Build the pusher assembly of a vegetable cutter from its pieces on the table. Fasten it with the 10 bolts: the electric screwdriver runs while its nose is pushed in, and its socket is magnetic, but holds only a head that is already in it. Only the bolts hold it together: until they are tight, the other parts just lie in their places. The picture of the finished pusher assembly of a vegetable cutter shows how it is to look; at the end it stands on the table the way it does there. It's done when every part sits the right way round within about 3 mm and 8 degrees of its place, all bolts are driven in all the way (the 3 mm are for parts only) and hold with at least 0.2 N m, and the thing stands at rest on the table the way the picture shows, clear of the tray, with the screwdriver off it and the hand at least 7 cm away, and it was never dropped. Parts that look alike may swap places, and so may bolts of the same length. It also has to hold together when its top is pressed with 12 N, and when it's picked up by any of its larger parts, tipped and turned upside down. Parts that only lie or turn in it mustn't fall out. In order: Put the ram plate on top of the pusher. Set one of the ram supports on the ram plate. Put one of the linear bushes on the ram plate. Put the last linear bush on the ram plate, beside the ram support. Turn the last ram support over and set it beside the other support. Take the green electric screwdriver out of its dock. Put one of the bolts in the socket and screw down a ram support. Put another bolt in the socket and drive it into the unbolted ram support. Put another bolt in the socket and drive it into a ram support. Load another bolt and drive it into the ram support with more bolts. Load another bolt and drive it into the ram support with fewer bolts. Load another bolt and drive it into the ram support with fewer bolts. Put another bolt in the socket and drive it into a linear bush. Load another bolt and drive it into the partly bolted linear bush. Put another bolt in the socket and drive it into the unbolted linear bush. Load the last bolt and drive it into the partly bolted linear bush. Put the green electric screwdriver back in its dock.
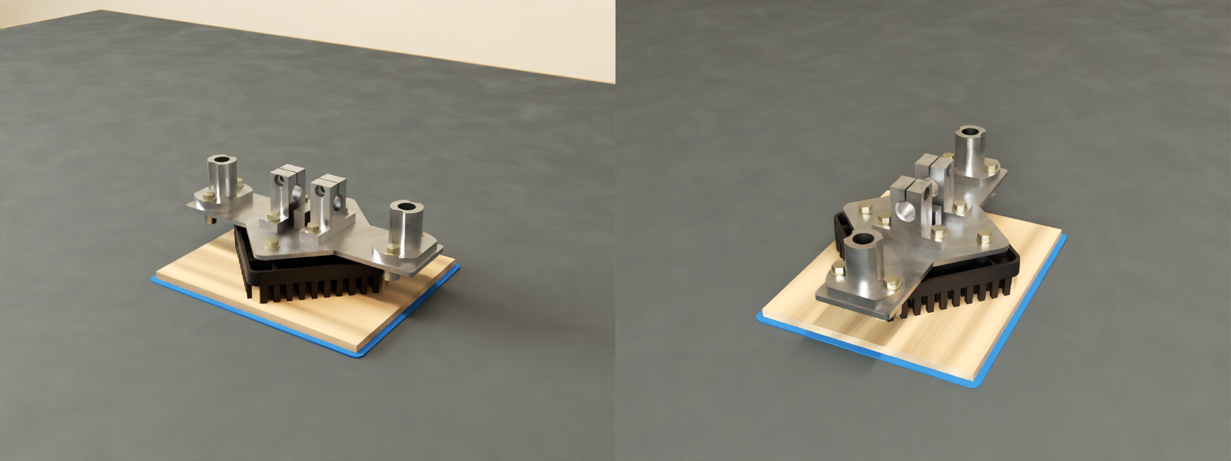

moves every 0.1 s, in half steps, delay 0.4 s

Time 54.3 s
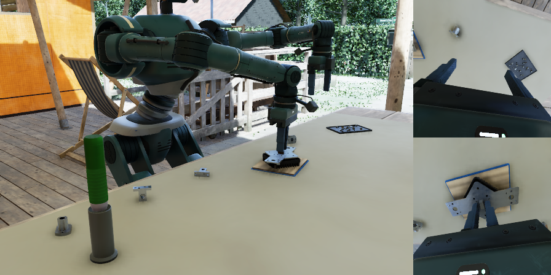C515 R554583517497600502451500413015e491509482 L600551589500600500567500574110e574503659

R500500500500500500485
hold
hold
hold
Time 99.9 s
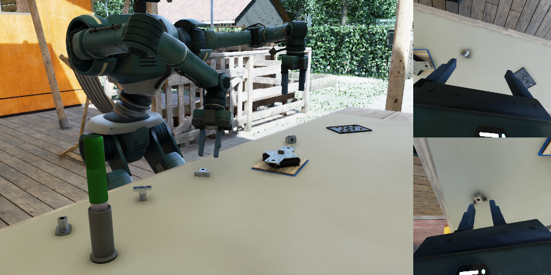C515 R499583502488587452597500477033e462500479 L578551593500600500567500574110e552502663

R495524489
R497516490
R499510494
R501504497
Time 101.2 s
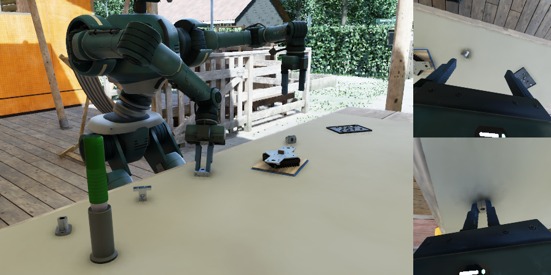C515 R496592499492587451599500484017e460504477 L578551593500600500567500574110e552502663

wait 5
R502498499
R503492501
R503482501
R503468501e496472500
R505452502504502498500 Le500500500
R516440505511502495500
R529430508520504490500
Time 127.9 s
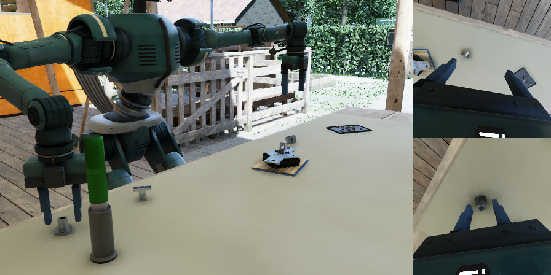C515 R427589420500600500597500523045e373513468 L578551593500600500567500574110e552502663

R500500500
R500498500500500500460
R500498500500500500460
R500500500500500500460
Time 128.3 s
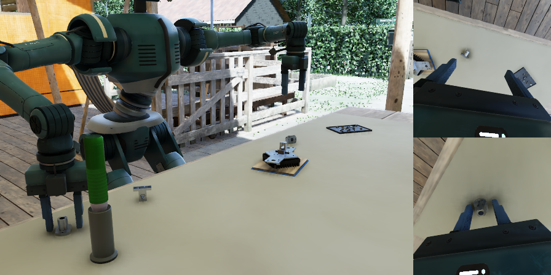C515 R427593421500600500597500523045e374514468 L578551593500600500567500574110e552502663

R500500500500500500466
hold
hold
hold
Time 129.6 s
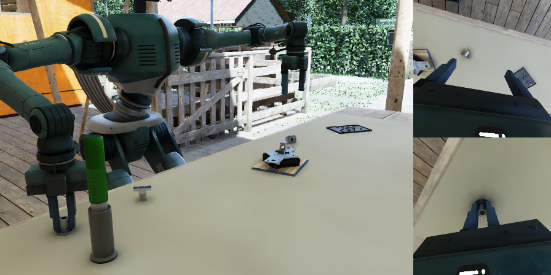C515 R427592421500600500597500523018e374514468 L578551593500600500567500574110e552502663

hold
hold
R500498500
R500494500
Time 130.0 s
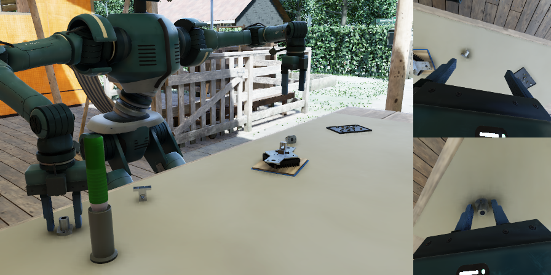C515 R427592421500600500597500523045e374514468 L578551593500600500567500574110e552502663

R499486498
R501476497
R502466499
R501460502
R502458504
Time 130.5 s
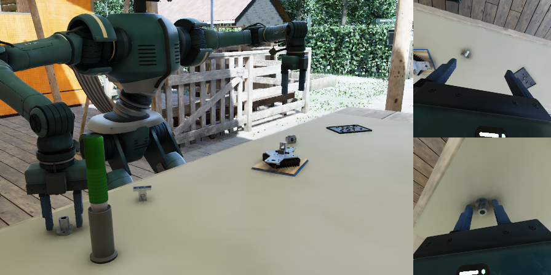C515 R427592421500600500597500523045e374514468 L578551593500600500567500574110e552502663

R503462501
R500470500
R498478501
R498486501
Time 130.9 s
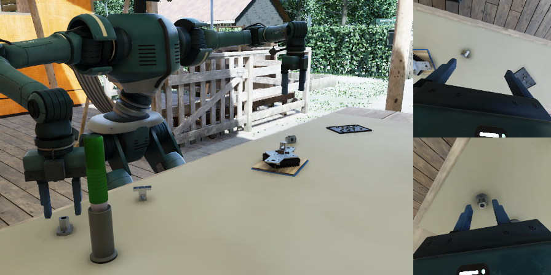C515 R428584421500600500597500523045e372512468 L578551593500600500567500574110e552502663

hold
hold
hold
hold
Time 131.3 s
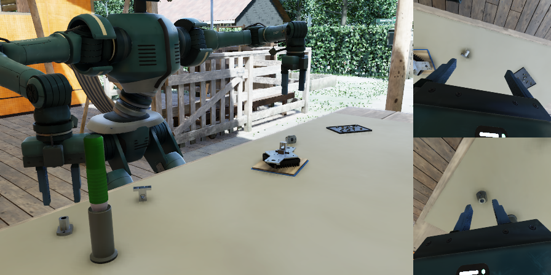C515 R428578421500600500597500523045e371511469 L578551593500600500567500574110e552502663

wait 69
R500502500
R500508500
R501518497
R503526496
R503532496
R501536497500502500500
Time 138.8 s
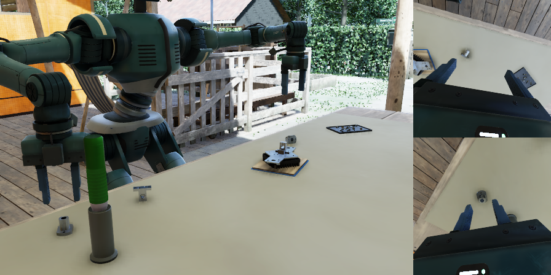C515 R428578421500600500597500523045e371511469 L578551593500600500567500574110e552502663

R499538498
R497536499
R497530499
R500524500
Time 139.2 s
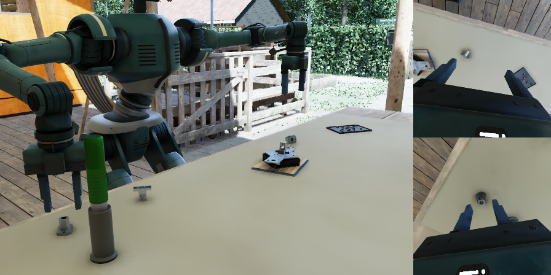C515 R428583420500600500597500523045e372512468 L578551593500600500567500574110e552502663

R502518499
R499512498
R499508498
hold
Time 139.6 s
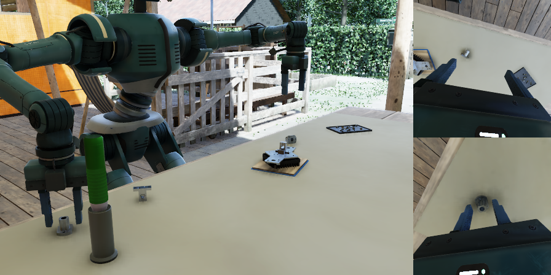C515 R428590420500600500598500522045e374514468 L578551593500600500567500574110e552502663

R500500500
R500498500500500500460
R500498500500500500460
R500500500500500500460
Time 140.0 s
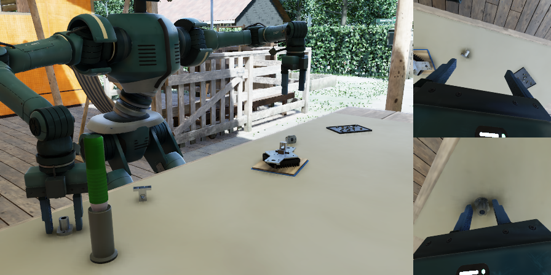C515 R428593420500600500598500522045e375515467 L578551593500600500567500574110e552502663

R500500500
hold
hold
hold
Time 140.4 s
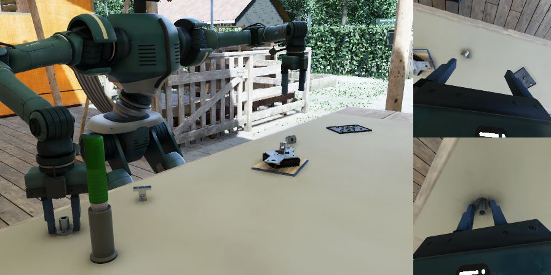C515 R428593420500600500598500522032e375515467 L578551593500600500567500574110e552502663

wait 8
R500498500
R498490501
R499476503
R502458504
R509448509500498500500
R523442518500494500500
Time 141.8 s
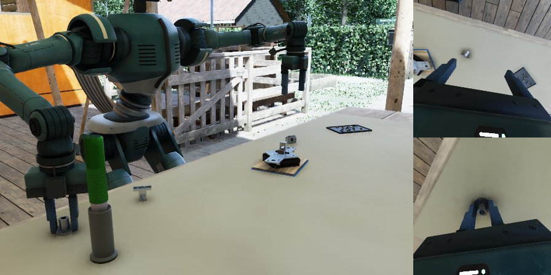C515 R427593420500600500598500522028e375515467 L578551593500600500567500574110e552502663

R540442529500492500500
R559446540500490500500
R572452548500486500500e527492486
R577456555502484499500 Le500504500
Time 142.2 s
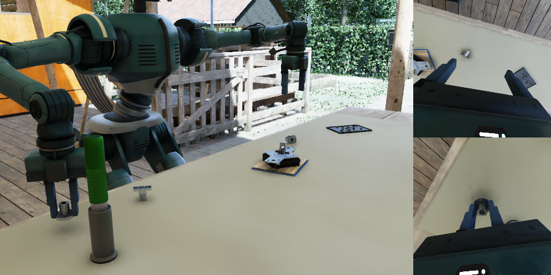C515 R429584421500600500597500523028e373513468 L578551593500600500567500574110e552502663

R579462558502484499500e537496481
R581472557500482500500
R585474555500482500500
R583482556501482502500
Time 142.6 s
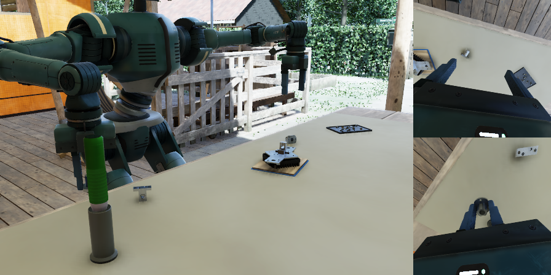C515 R442573430500600500595500531028e375511467 L578551593500600500567500574110e552501663

R583486556500482500500
R585490555502482499500
R586496555502482499500
R590500557500484500500
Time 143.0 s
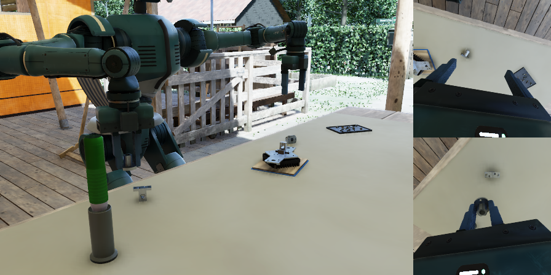C515 R459567442500600500590500543028e385511463 L578551593500600500567500574110e552503663

R594504560499482498500e589500495
R595504557499482498500
R594502555500482500500
R591502559502482499500
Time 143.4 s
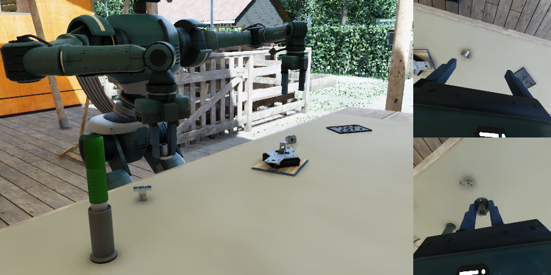C515 R477565454499600501584500555028e400513459 L578551593500600500567500574110e552503663

R588504563501482497500
R585506560499482498500
R582506559500482500500
R585506560500482500500
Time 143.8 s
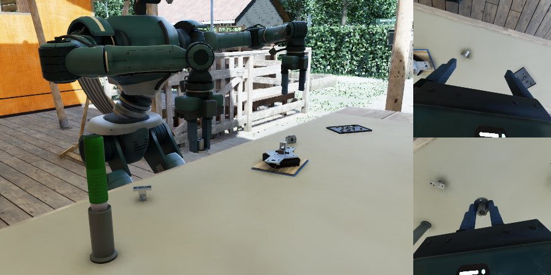C515 R497566467499600500576500565028e420513459 L578551593500600500567500574110e552503663

R587506564499484498500
R585510564499484498500
R582516564499482498500
R580520560499482498500
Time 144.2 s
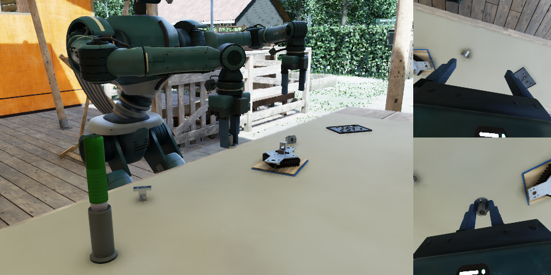C515 R515567480499600501566500575028e439514465 L578551593500600500567500574110e552503663

R577524555499484498500
R566532545500488500500
R550536531500492500500
R528536515501494497500
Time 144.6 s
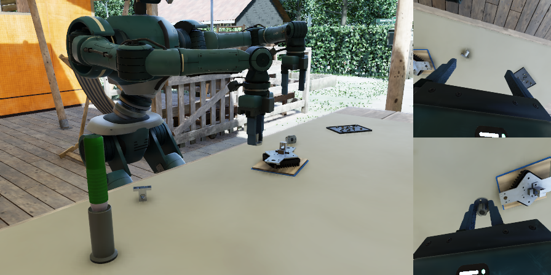C515 R533570493500600500556500583028e458515475 L578551593500600500567500574110e552503663

R511532503
R502524499
R500514500
hold
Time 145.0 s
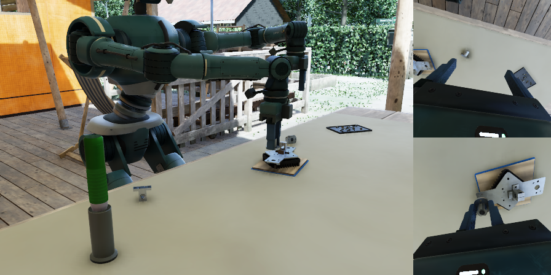C515 R546577502499600500549500587028e471517490 L578551593500600500567500574110e552503663

hold
hold
hold
hold
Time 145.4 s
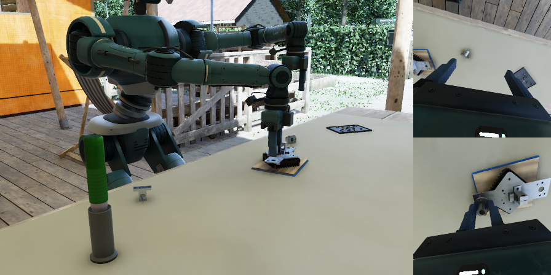C515 R546581502500600501548499587028e472520491 L578551593500600500567500574110e552503663

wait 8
R497502499498500501500
R496506500497500499500
R496508500
R497510499
R498508501
R498506501
R500506500
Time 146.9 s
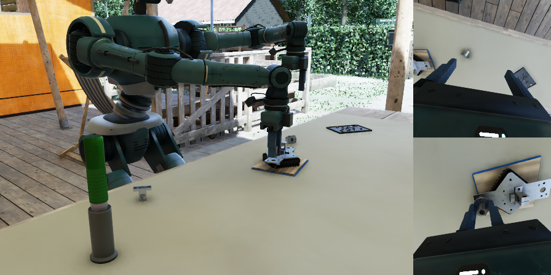C515 R546582502500600500549500587028e471520491 L578551593500600500567500574110e552503663

R500508500
R500506500
hold
hold
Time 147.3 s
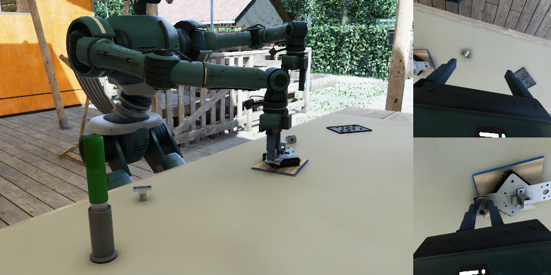C515 R545584502501600499549500587028e471521490 L578551593500600500567500574110e552503663

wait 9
R500502500498500501514
R500502500498500501508
hold
R500500500
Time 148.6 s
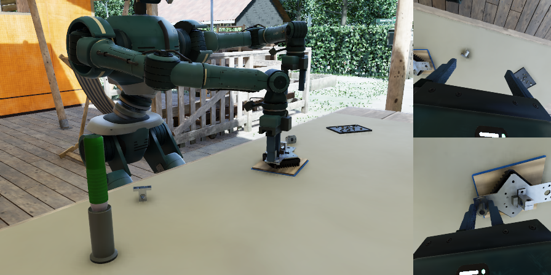C515 R545585502501600500549500587028e471522490 L578551593500600500567500574110e552503663

R500498500
R500496500
R501490502
R502480504
R502468504
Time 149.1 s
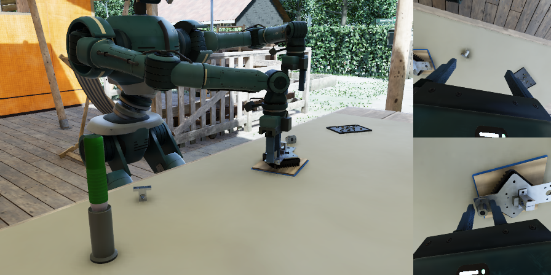C515 R545585502501600499549501587036e471522491 L578551593500600500567500574110e552503663

R499456503
R498448501
R498446501
R499454498
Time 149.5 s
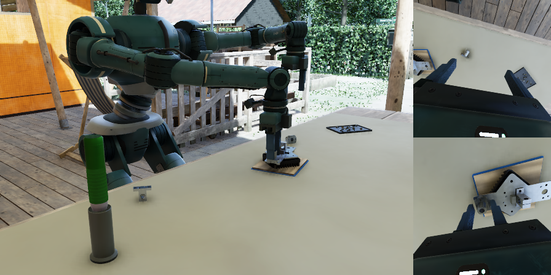C515 R545582502501600499549501587036e471521491 L578551593500600500567500574110e552503663

R499468498
R499482498
R499492498
hold
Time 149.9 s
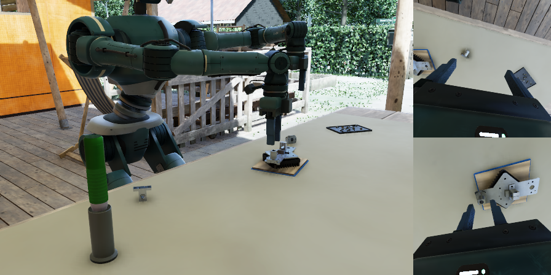C515 R545571503501600499549501587036e471515489 L578551593500600500567500574110e552503663

R500500500
hold
hold
hold
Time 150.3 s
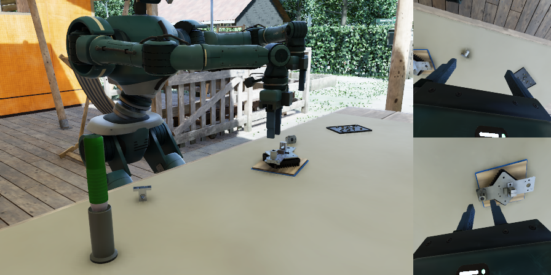C515 R545568502501600499549501587036e471513489 L578551593500600500567500574110e552503663

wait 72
R496500497 L500500500500500500496
R487498493500502500500 L500502500500498500500
R471494483500506500500 L499504498497494499490
R451492471502508499500 L499504498495488498500
R433490460502512499500 L499504498494484496485
R417488457501514502500 L496506497494482496500
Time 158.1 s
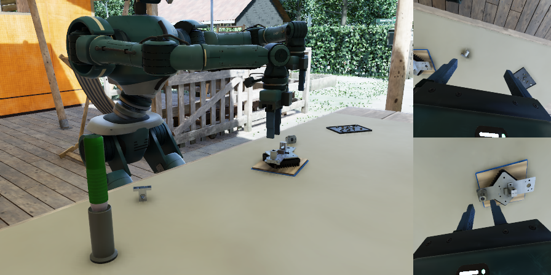C515 R544568502501600499549501587036e471513488 L578551593500600500567500574106e552503663

R411486454501516502500 L495508496492482497481
R411486449501516502500 L498508496490480498500
R412486446501516502500 L498508496491480500480
R409486450500516500500 L498508496493480499500
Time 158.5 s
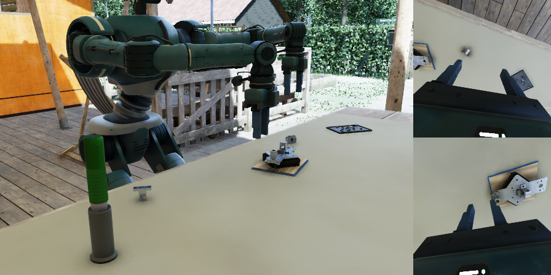C515 R533566495501600499555500584036e462513479 L578552593502600497560501580083e551504664

R406486452500516500500 L498510496492480497481
R407486451501516502500 L497510499490478498500
R409486450501518502500 L499512498488474499489
R409486450501518502500 L504514495484468499500
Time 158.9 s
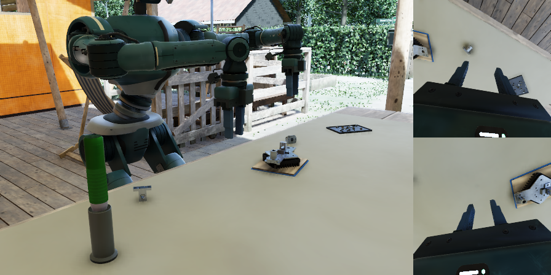C515 R514563485501600499564500577036e444512467 L577554592503600491548506588055e549505667

R422488457501514502500 L506514495485470501500
R457494477 L504508498491482500500
hold
hold
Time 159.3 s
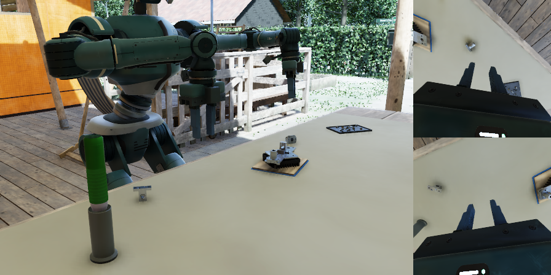C515 R494560474501600499573500568036e423511460 L577556591507599484531513594034e547506670

Le502508499
hold
hold
L502498499e502508499
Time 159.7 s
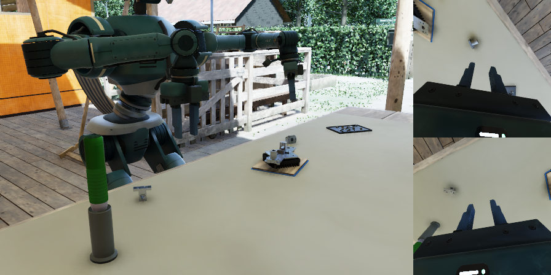C515 R486559470500600500576500565036e412510459 L578558591509597480520518596034e545507672

Re500494500
Le500510500
Re498494501
Le500514500
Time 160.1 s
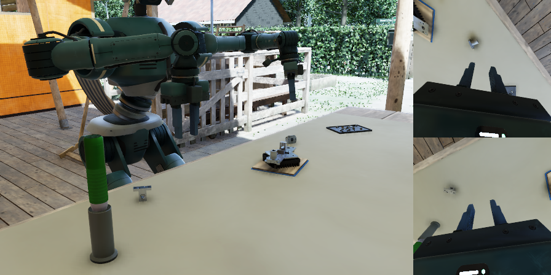C515 R486559470500600500576500565036e412511459 L578558591509597480520518596034e545508672

Re498492501
Le501522497
Re498492501
Le501526497
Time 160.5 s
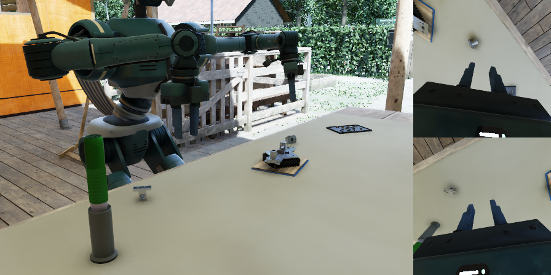C515 R487558470500600500576500565036e412511459 L578557591509597480520518596034e545509672

Re500492500
Le500532496
Re498492501 Le500528496
Le499536494
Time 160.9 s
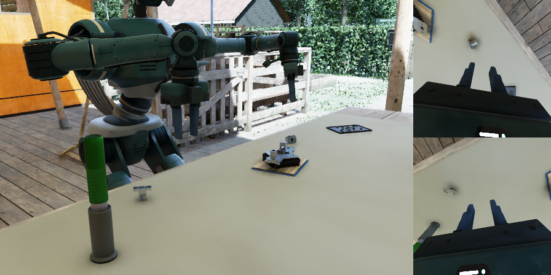C515 R487558470500600500576500565036e412511459 L578557591509598480520518596034e545511672

Le498532492
R499500498e500498500 Le496540488
R478496487500504500500 L506512499494484501500e487530502
R443492468500512500500 L513530498481462503500e478522518
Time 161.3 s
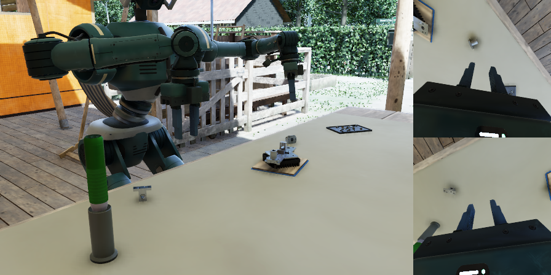C515 R487559470500600500576500565036e412511459 L578558591509597480520518596034e546516671

R416484455500516500500 L516528492473448505500e474506529
R406482452500516500500 L516518487470444507500e473518523
R407482451500516500500 L517512489467444510500
R409484450501516502500 L514510493464444514500
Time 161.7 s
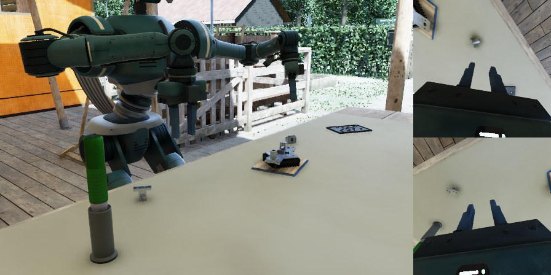C515 R483558468500600500578500563036e411510459 L578559590510597477513522597034e545521670

R415486452501516502500 L515506494465444516500e466566508
R421488455501514502500 L517502494464446518500
R438490467501510502500 L515500494464448521500
R461492477500508500500 L514500493462450522500
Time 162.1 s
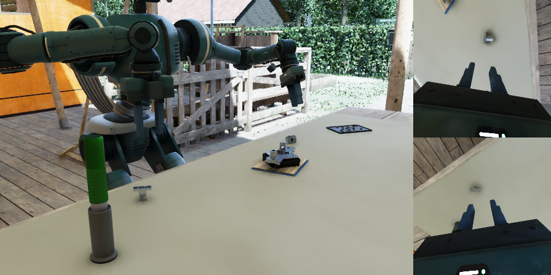C515 R464554458500600500585500553036e391508461 L582562588517590461473543586034e539526675

R480498488 L508504494461452525500
L504506495461454525500
R499500498 L498510496460456527500
L494512496459460530500
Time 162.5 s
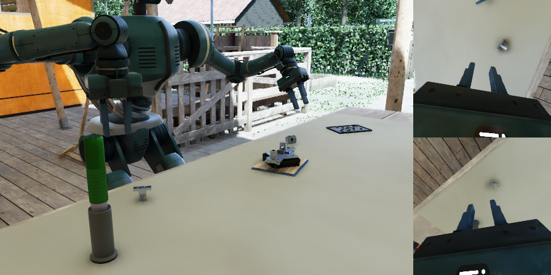C515 R449552449500600501589500545036e377508465 L585563587524581446437555554034e532541675

L485518497458462533500
L474526498458464533500
L462538497460466532500
L453548492460470532500
